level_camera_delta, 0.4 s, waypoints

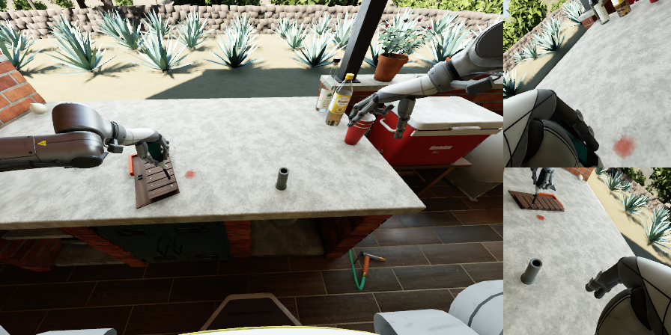R 357 272 421, 0 100 0, -79 0 61, 104, tips 9 -10 133, 26 112 135, 7 112 136, -11 43 71. L -326 406 437, 2 100 6, -49 6 -87, 21, tips 16 -32 133, 25 -64 134, 7 -74 135, -12 -65 130. Base. Camera 553, 0 72 69, 100 0 0

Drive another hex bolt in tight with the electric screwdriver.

R500500500500500500499t500500501i500500500m500500500r500500499 L500503500500500500485t491476491i500503499m499518492r501505498 B500500500
